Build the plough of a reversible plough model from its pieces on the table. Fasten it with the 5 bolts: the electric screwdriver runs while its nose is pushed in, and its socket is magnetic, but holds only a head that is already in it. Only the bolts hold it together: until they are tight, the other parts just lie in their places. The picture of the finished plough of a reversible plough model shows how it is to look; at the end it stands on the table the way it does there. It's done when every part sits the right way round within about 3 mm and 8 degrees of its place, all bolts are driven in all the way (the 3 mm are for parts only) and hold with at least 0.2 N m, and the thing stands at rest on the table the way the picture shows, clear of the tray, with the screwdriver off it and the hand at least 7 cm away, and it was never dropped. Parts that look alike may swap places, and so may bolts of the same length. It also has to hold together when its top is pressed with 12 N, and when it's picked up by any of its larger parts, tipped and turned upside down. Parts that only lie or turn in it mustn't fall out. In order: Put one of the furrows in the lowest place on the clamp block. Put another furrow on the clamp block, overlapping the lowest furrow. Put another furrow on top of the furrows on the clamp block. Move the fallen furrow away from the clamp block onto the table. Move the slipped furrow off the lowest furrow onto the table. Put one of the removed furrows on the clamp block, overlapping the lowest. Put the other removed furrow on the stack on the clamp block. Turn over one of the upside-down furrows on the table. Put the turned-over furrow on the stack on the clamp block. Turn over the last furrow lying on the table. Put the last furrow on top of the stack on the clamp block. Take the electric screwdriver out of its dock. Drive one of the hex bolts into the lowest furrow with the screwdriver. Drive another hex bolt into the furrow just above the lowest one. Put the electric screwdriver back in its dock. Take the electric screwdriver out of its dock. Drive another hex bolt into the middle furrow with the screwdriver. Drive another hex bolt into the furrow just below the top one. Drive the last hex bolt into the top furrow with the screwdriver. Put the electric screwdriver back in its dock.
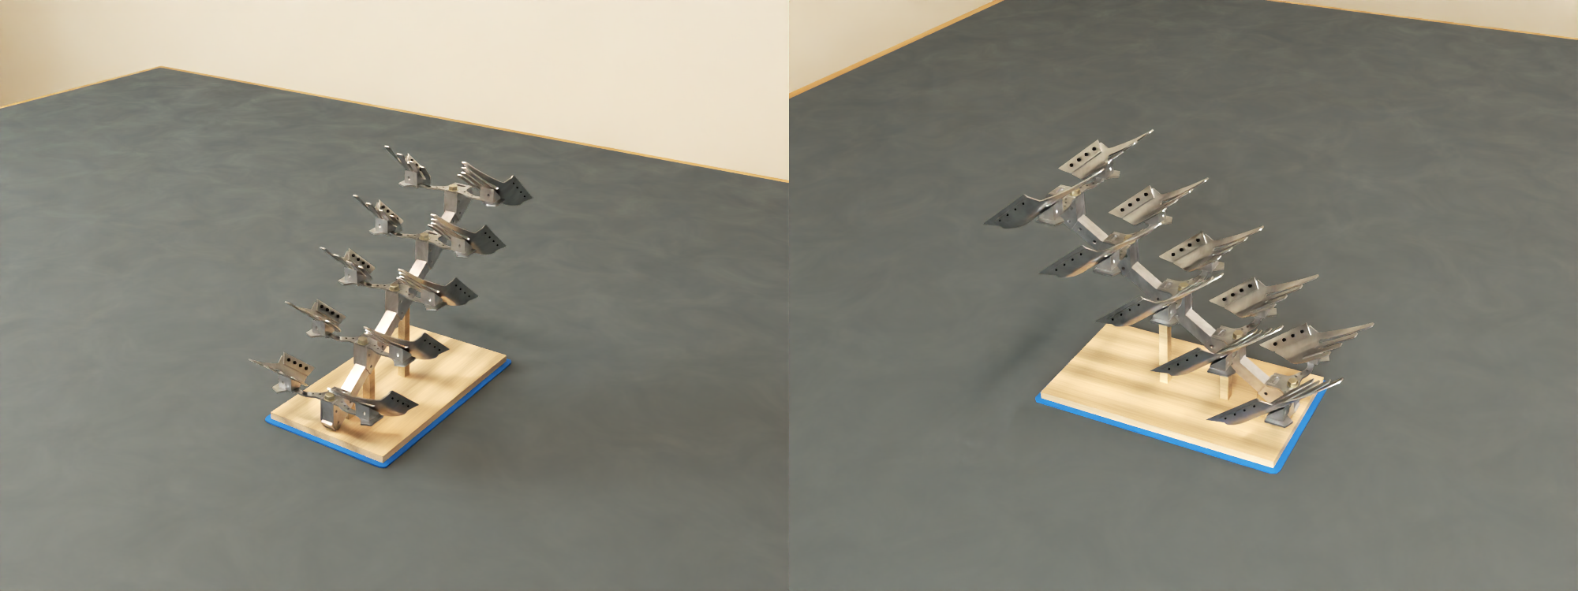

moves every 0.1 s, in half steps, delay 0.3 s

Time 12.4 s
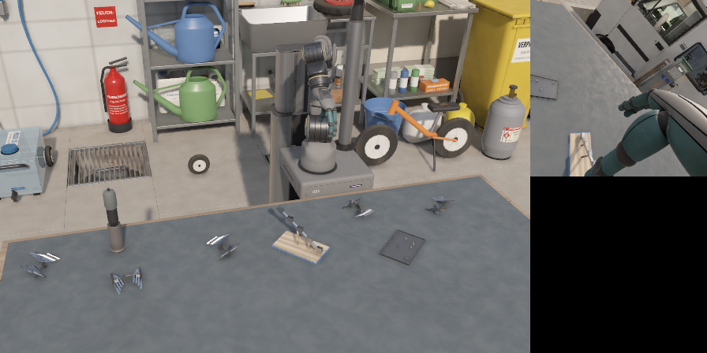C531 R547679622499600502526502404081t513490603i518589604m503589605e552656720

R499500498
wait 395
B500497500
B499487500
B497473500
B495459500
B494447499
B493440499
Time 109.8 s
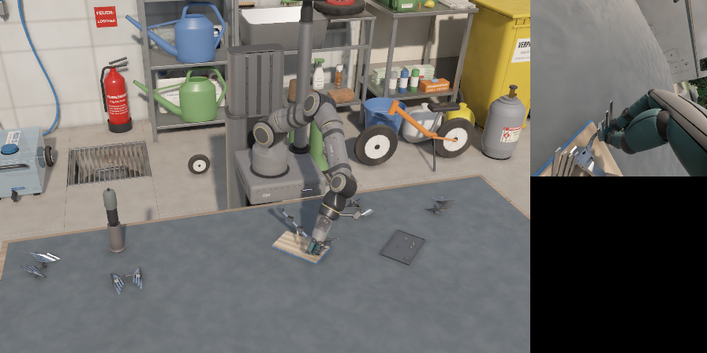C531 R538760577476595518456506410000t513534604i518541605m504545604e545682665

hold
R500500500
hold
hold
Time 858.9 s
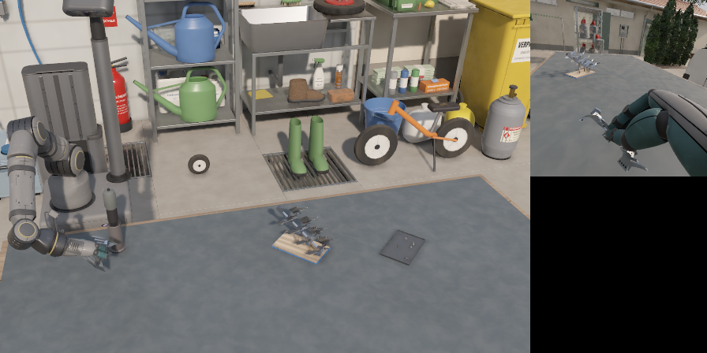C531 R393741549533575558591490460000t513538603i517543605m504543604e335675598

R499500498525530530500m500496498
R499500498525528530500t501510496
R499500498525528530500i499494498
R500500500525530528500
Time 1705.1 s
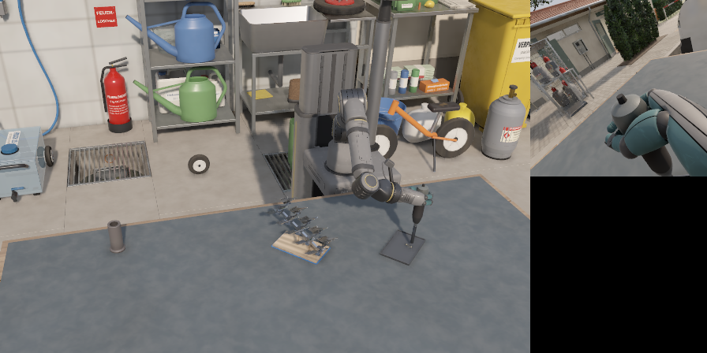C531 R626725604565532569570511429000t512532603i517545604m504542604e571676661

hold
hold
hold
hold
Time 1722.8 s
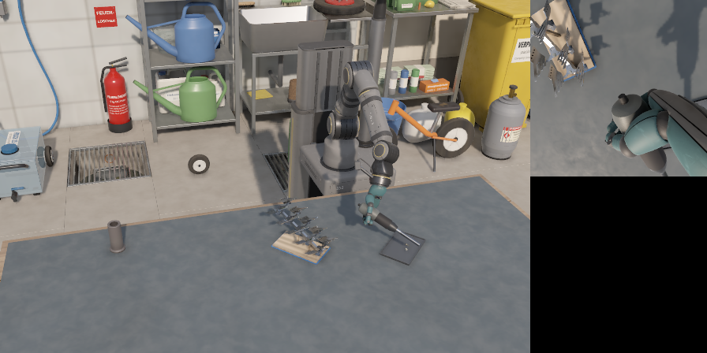C531 R577739589477532408498594533000t513533603i518545603m503540603e578662688

hold
hold
hold
hold
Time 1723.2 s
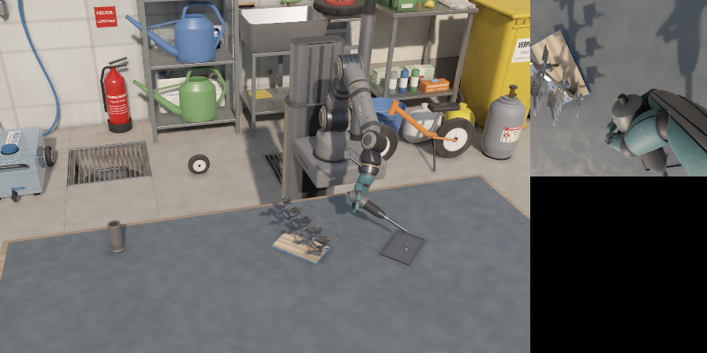C531 R572738602477531408498595533000t513533603i518546604m503540603e572662703

hold
hold
hold
hold
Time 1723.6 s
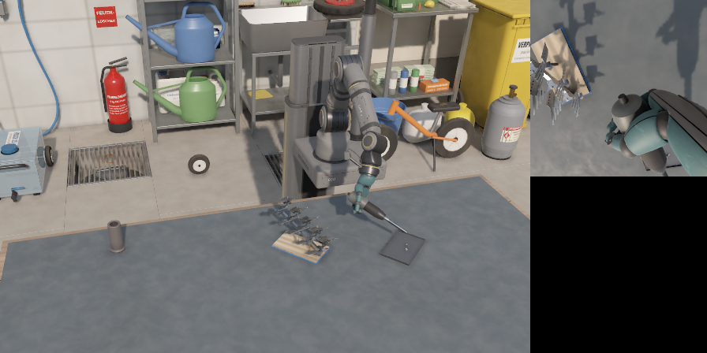C531 R572739601477532408498594533000t513533603i518545604m503540603e572662703

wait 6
R500500500
R500508500
R498520501
R499540502
R499556502
R499556502
R499544502
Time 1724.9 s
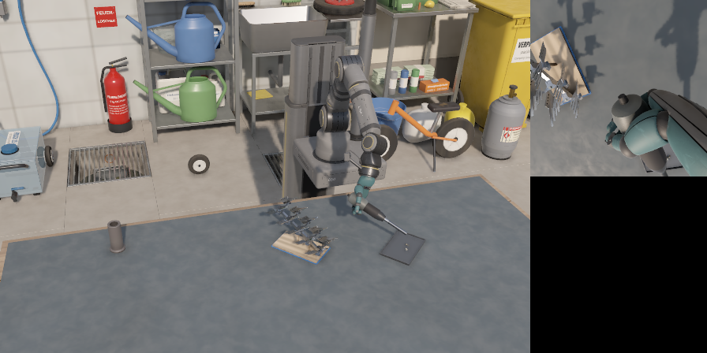C531 R572741601477532408498594533000t513533603i518545604m503540603e572662702

R499526502t501503499
R501512502
hold
Rt501504499
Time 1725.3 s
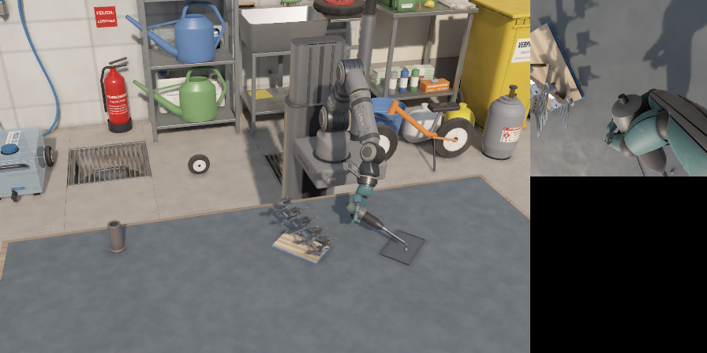C531 R572749601477532408498594533000t513533603i518545604m503540603e574664699

Ri499495498
hold
hold
hold
Ri500496499m501498499
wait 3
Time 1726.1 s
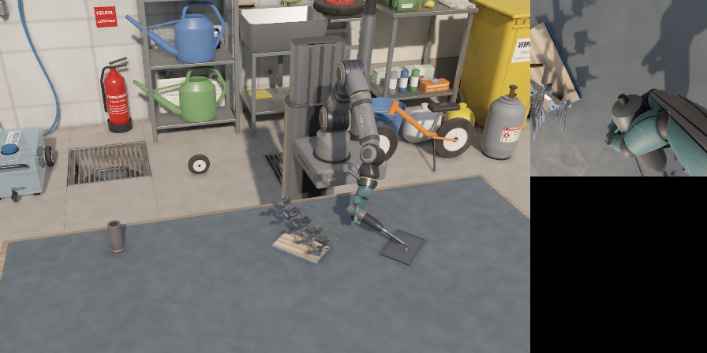C531 R572750601477532408498594533000t513533603i517544603m503540603e574664698

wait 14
Rt502504499
hold
Rt501504499
hold
hold
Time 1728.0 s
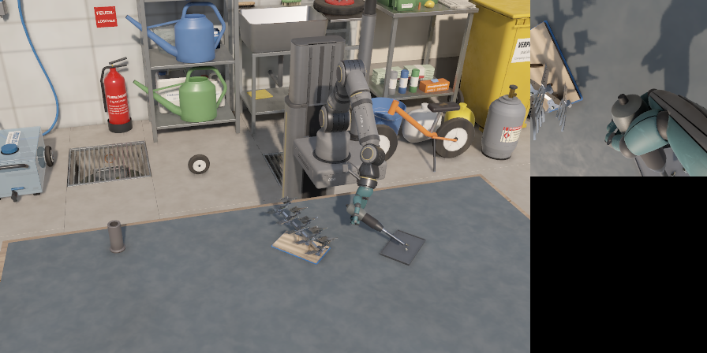C531 R572750601477532408498594533000t513533603i518545604m504540602e574664698

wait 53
Rt500504499
hold
hold
hold
Rt501504499
hold
hold
hold
hold
hold
hold
hold
hold
hold
hold
hold
hold
hold
hold
hold
hold
Ri499495498
hold
hold
hold
hold
hold
hold
hold
hold
hold
hold
hold
hold
hold
hold
Ri500496499
hold
hold
hold
hold
hold
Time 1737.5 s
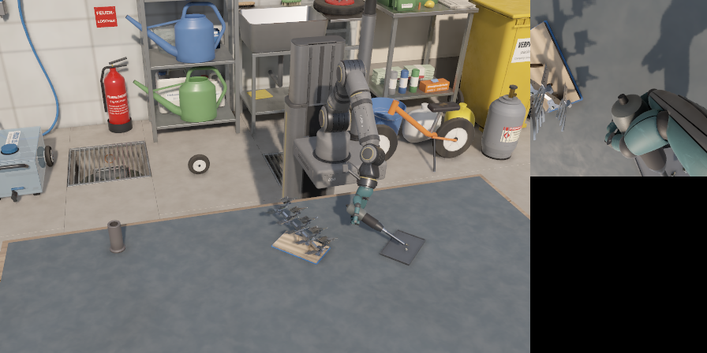C531 R572750601477532408498594533000t513533603i518545604m504539602e574664698

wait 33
R501502502501498498500
R502506506501496498500
R503514512503492495500
R504520515502488493500
R505524517504486491500
R504528515504486493500
R504526513502488493500
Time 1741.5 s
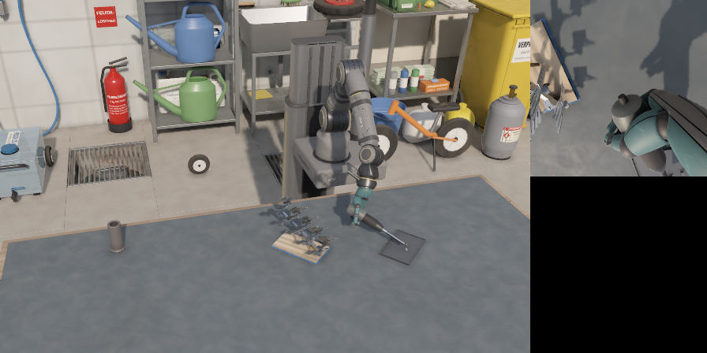C531 R573751602479533408498594534000t513533603i518545604m504539602e574664698

R503526510503492495500
R502520506
R501514502
R501508502
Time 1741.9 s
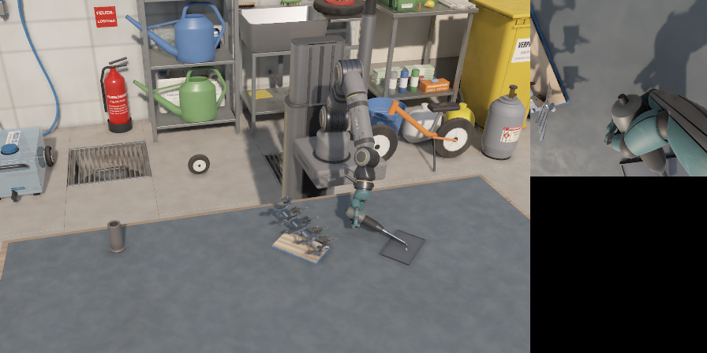C531 R574756604487535407499594535000t513533603i518545604m504539602e572664698

Rt501504499
hold
hold
hold
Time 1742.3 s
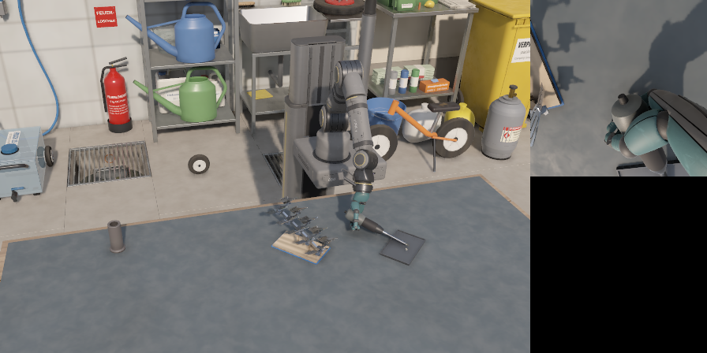C531 R574758605489535407500594535000t513533603i518545604m504539602e572665697

hold
hold
hold
Rm500499500
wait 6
Rm500499499
hold
hold
hold
Rt500504499
hold
hold
R499500498
R499502498
hold
R500502500
hold
hold
R498500501
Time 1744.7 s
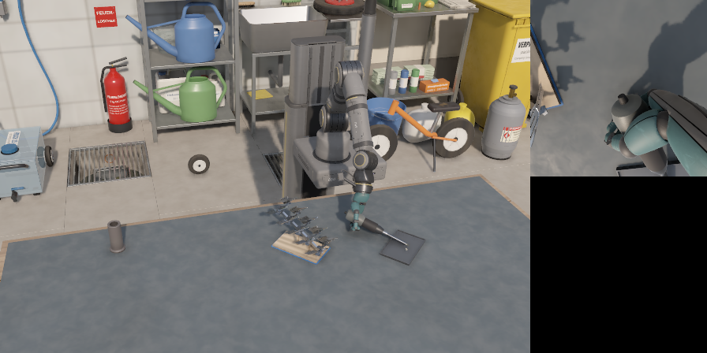C531 R574759605489535407500594535000t513533603i518544604m504539602e572665697

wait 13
R498498499
hold
hold
hold
hold
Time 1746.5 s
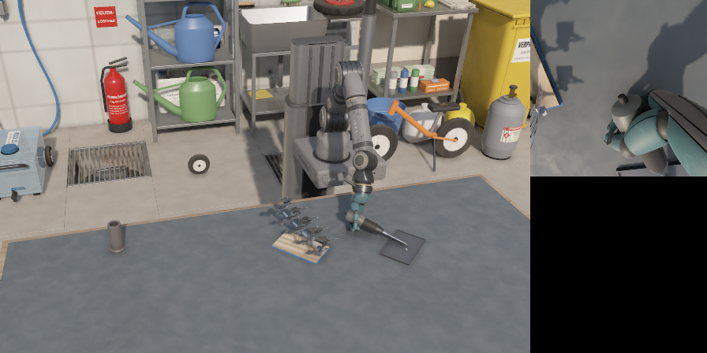C531 R574759605489535407500594535000t513533603i518544604m504539602e572665697

R500498500
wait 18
R499498498
hold
hold
Rt500504499
R500500500m499500500
hold
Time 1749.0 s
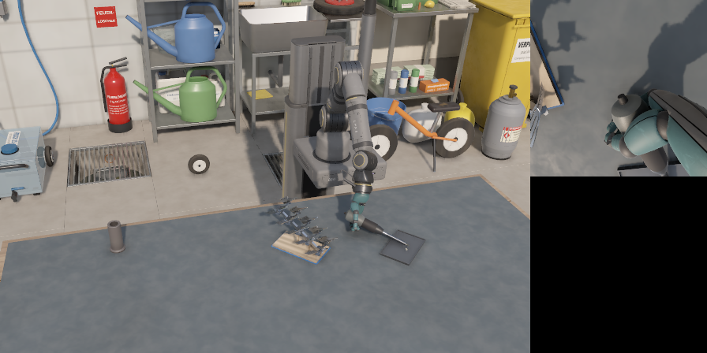C531 R574759604489535407500594535000t513533603i518544604m504539602e572665696

hold
Rm500501500
hold
R500498500
Rt499504499m500500501
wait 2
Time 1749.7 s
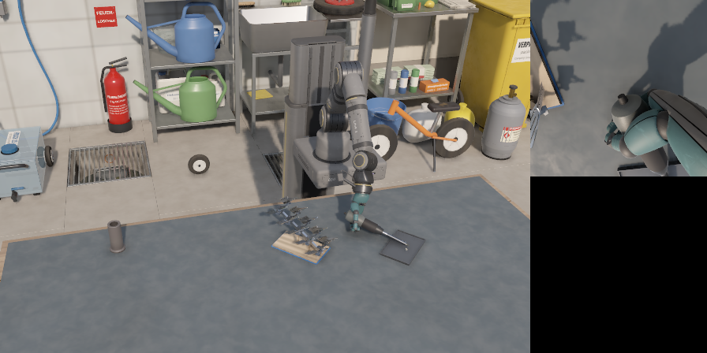C531 R574759604489535407500594535000t512533603i518544604m503541603e572665696

Rt500504499
Rm500499499
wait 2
R502498499
R505498496t501504499
R507498496
R509500495
R509500495
R511500495
R513498494
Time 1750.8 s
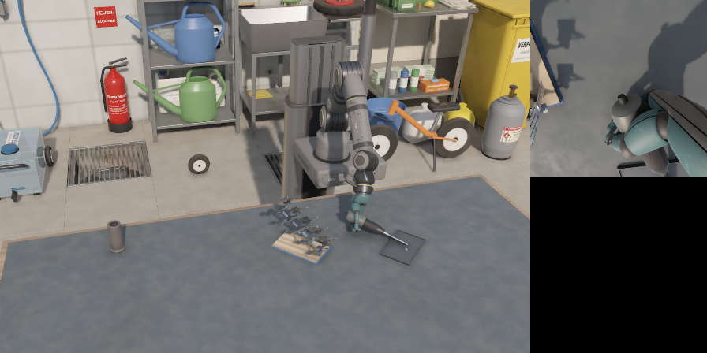C531 R574759604489535407500594535000t512533603i518544604m503540603e572665696

R513498494
R513498494
R513500494
R515500494
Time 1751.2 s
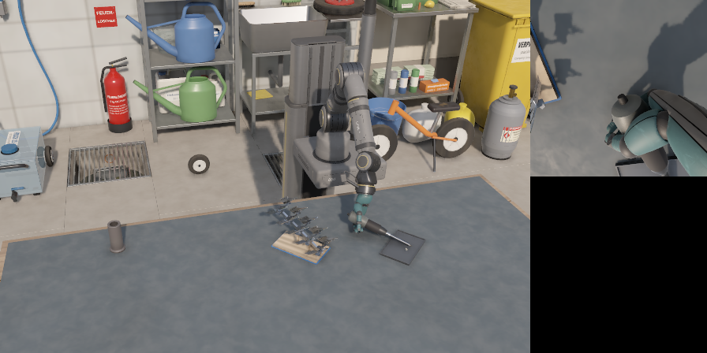C531 R576759603489535407500594535000t513533603i518544604m503540603e573666695

R515500494
R515498494
R513498494
R511498495
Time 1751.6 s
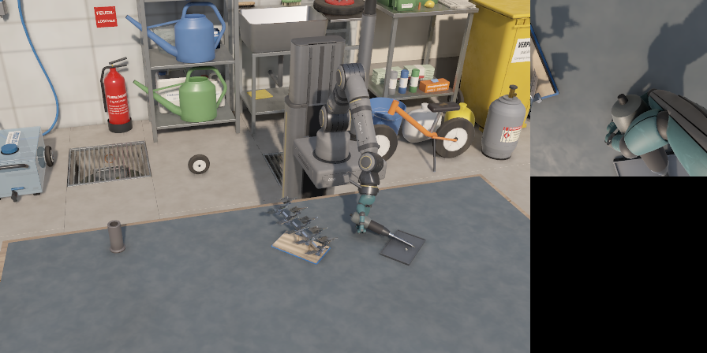C531 R579759602489535407500594535000t513533603i518544604m503540603e573666695

R509498495
R508498498
R508498498
R506498498
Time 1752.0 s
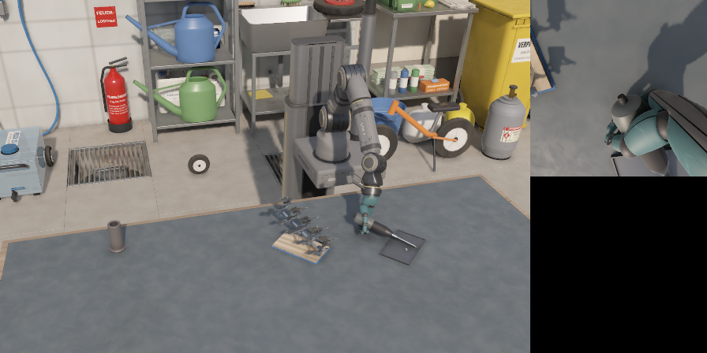C531 R581759601489535407500594535000t513533603i518544604m503540603e574667694

R506498498
R500498500
hold
hold
hold
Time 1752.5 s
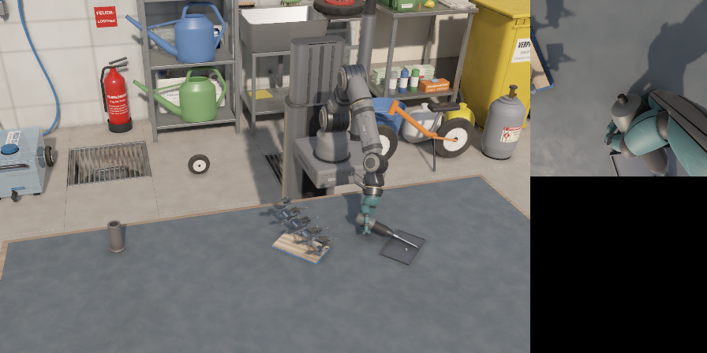C531 R582759601489535407500593535000t513533603i518544604m503540603e575667694

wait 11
Rm501499499
hold
hold
hold
Rm499501501
R498500501
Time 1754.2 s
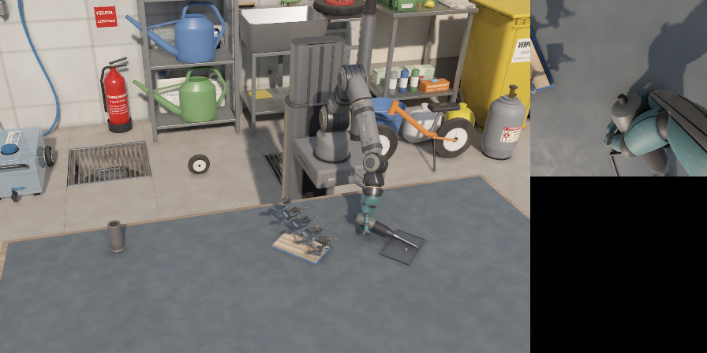C531 R582759601489535407500594535000t513533603i518544604m504540602e575667694

R497498503t500505499
R493496504m500499500
R491492505
R492486502
R495480497
R497474488500498500500
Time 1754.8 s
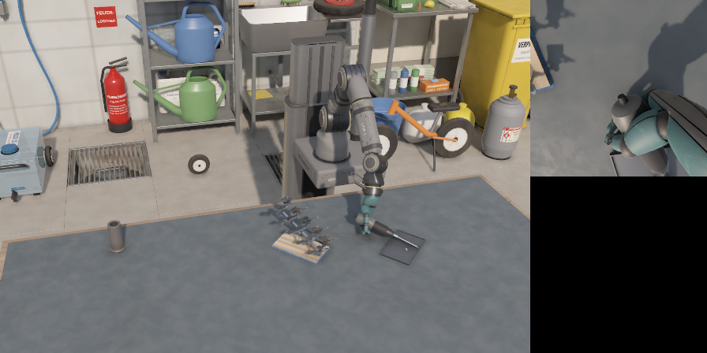C531 R581759601489535407500594535000t512533603i518544604m503541603e574667694

R499472480t502505499m500499499
R502474479500496500500
R503478481
R503484487
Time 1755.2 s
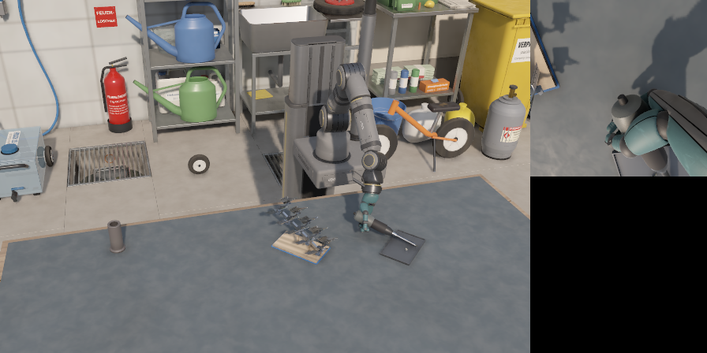C531 R580756601489535407499594535000t512533603i518544604m503540603e573666695

hold
hold
hold
hold
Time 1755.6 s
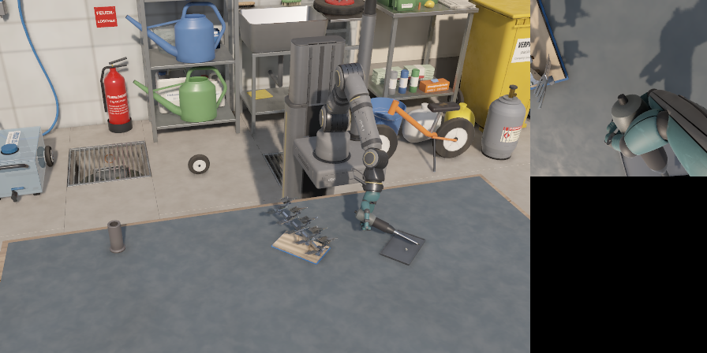C531 R581753597490535407498594535000t513533603i518544604m503540603e572667694

hold
hold
hold
hold
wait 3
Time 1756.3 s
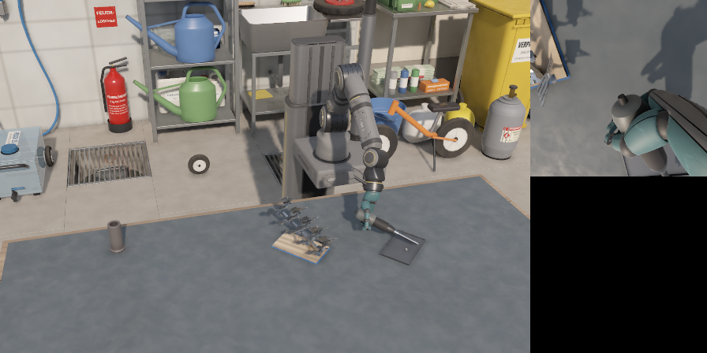C531 R581752597490535407498594535000t513533603i518544604m503540603e572667694

hold
Rt501505498
Ri500496499
hold
Rm500499499
hold
Rt500503499
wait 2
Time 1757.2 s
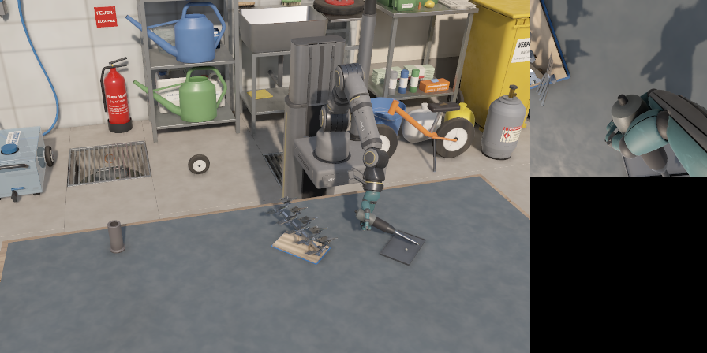C531 R581752597490535407498594535000t513533602i518545604m503540602e572667694

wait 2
Rt501504500
hold
Rt502504499
hold
Rt502505498
hold
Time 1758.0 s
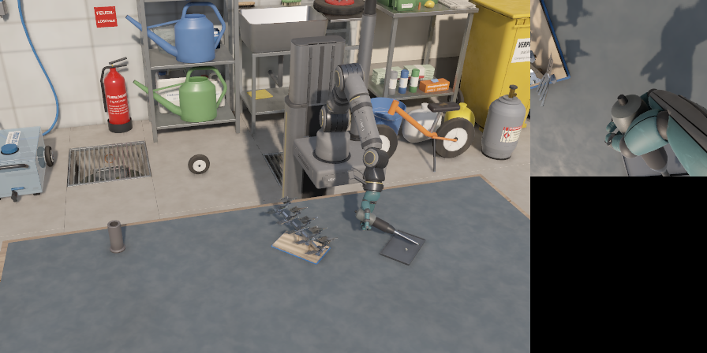C531 R581752597490535407498594535000t512532603i518545604m503540602e572667694

Rt501504499
hold
hold
hold
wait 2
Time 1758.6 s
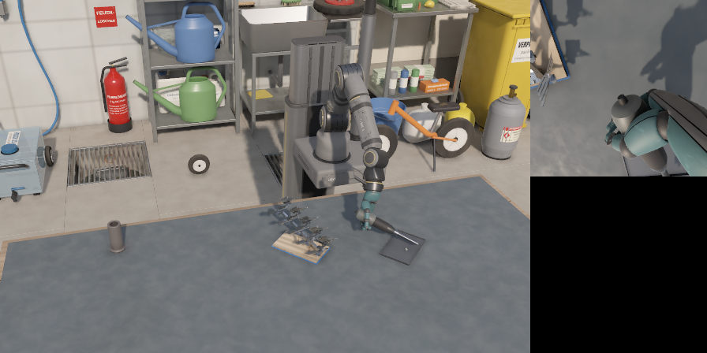C531 R581752597490535407498594535000t513533603i518545604m503540602e572667694

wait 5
Ri499495498
hold
hold
hold
Rm501498500
hold
hold
Rm500499499
Ri499496499
hold
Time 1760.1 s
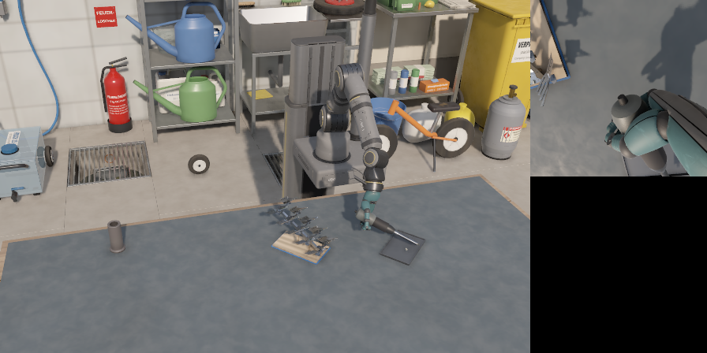C531 R581752597490535407498594535000t513533603i518544603m504539603e572667694

hold
hold
hold
Rt500504499
hold
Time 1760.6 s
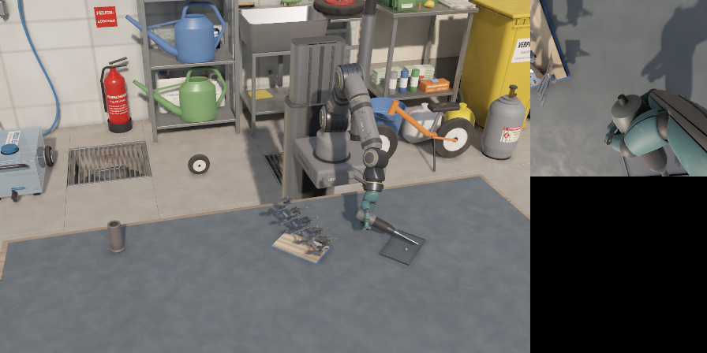C531 R581752597490535407498594535000t513533603i517545604m504539602e572667694

hold
hold
Rt501504499
hold
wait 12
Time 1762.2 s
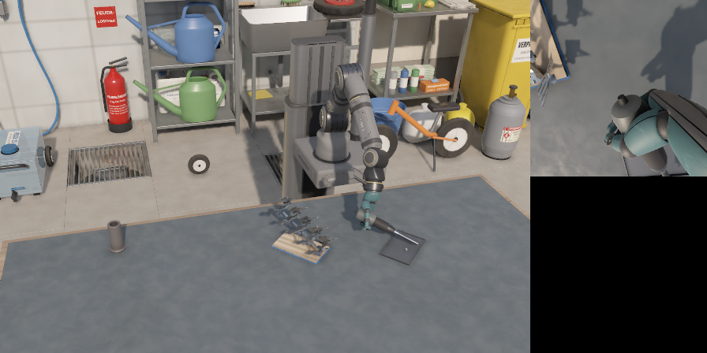C531 R581752597490535407498594535000t513533603i517545604m504539602e572667694

Ri500495498
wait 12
Rm500498499
hold
hold
hold
hold
hold
hold
hold
hold
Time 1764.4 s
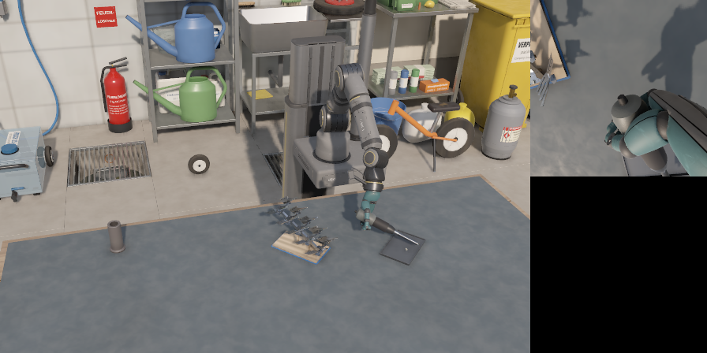C531 R581752597490535407498594535000t513533603i518544603m504539602e572667694

hold
hold
hold
Ri500497499
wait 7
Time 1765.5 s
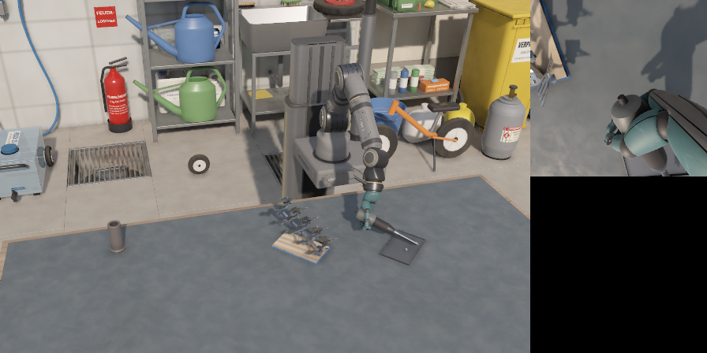C531 R581752597490535407498594535000t513533603i518544603m504539602e572667694

hold
hold
hold
hold
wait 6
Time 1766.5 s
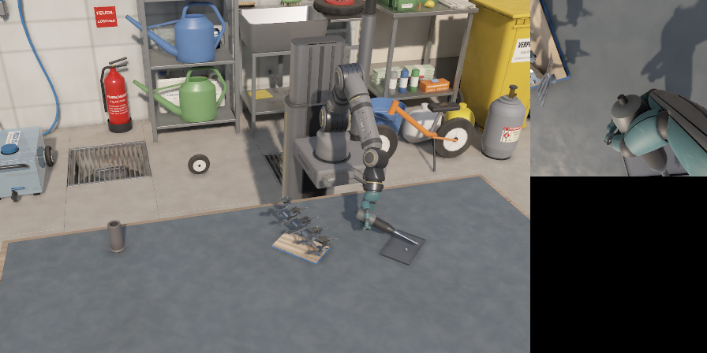C531 R581752597490535407498594535000t513533603i518544603m504539602e572667694

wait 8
Rt502504499
hold
hold
hold
Rt501504499
hold
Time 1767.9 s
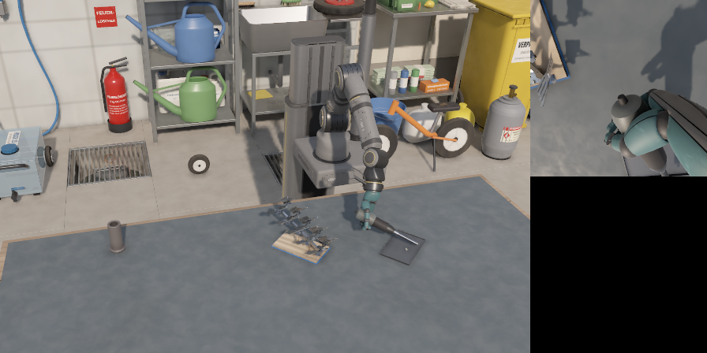C531 R581752597490535407498594535000t514533603i518544603m504539602e572667694

hold
hold
Rt500504499
hold
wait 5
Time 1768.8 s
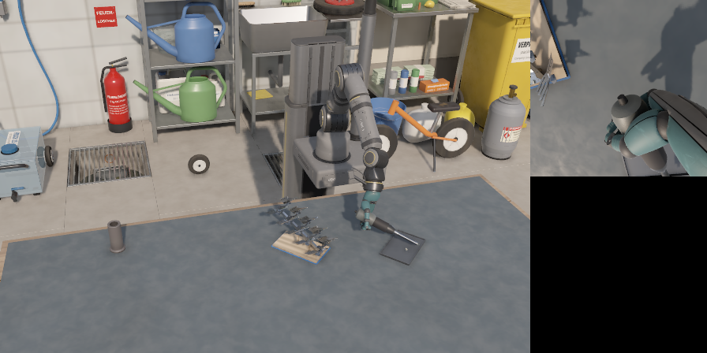C531 R581752597490535407498594535000t513533603i518544603m504539602e572667694

hold
R500496500i499497499
R501490502t500503499i499498499m500499499
R501478502t500502500i500498500
R501458502i500498500
R501436502m500500501
R502410501
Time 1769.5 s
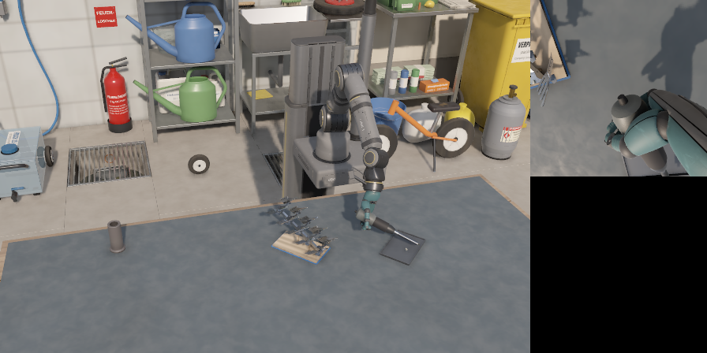C531 R581752597490535407498594535000t513533603i518544603m504539602e572666694

R502390501
R502374499
R501368498t501502499
R502368499501500498500
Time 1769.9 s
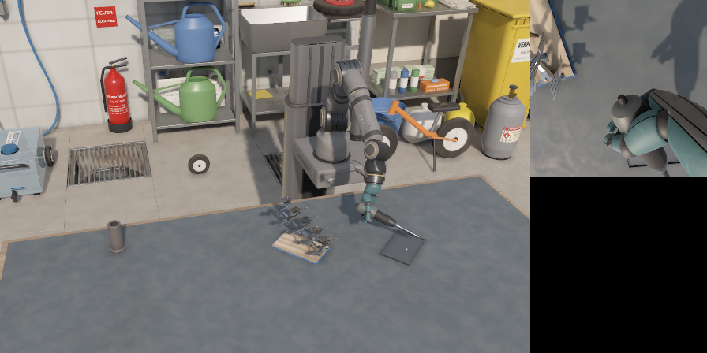C531 R581744597490535407498594535000t513532603i518546604m504540603e571664698

R502378499501502496500
R498396501502508493500t501502500
R492424500501514487500
R485460500502522483500
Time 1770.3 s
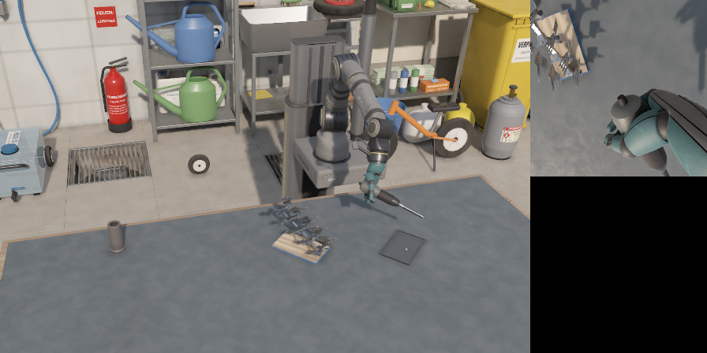C531 R581724597490535407498594535000t513532603i518546604m504540603e569661704

R479490500502528477500
R475516501503534472500m500500499
R473530499504538468500
R471536500503540466500
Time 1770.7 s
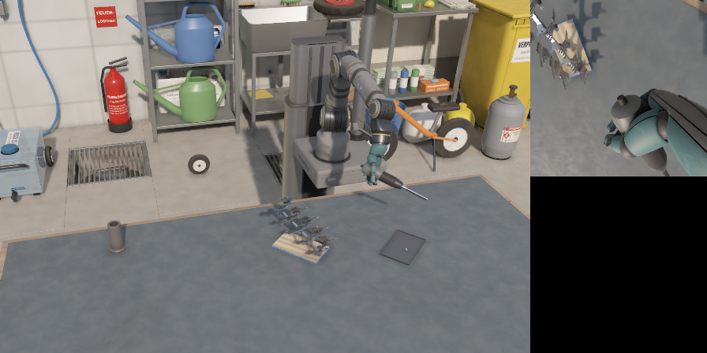C531 R580710597486536408505593536000t513531603i518546604m504540603e569660706

R470538498503542466500
R473536499504542468500
R475534501504542468500
R478530502505540467500
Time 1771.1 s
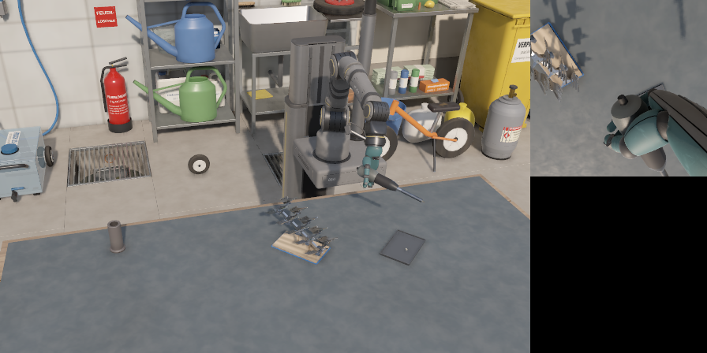C531 R576714597475540412527590534000t513531603i518546604m504540602e568661705

R478528502505540465500
R478526502505540467500
R480522501504540468500
R480520501504540468500t501503499
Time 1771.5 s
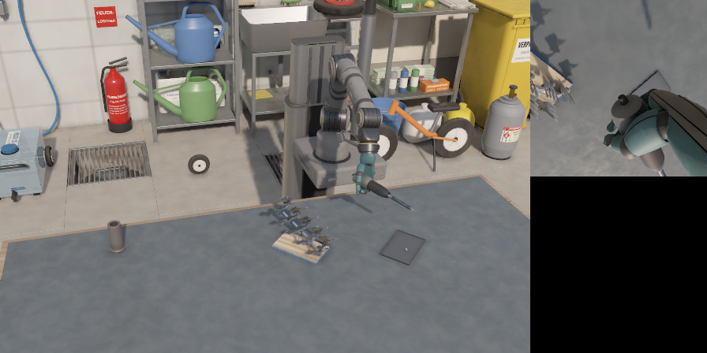C531 R572720598463547420549583527000t513531603i518546604m504540602e567661703

R482518501505540467500
R482516501505540467500
R480512501505540467500
R480508501505540467500
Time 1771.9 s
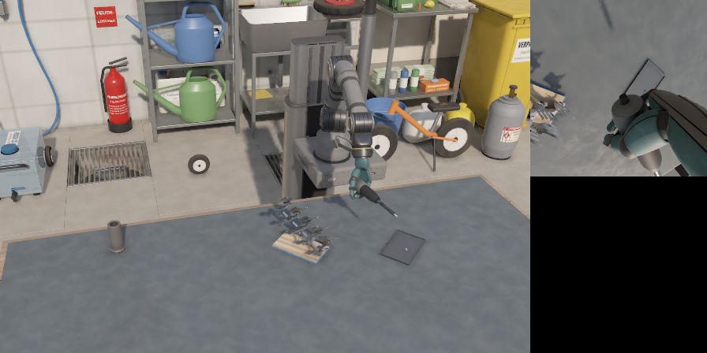C531 R568725598456556430567572515000t513531603i518546604m504540602e565662702

R481506499505540467500
R483504498505538467500
R485500498505538467500t499503500
R485496500505538467500
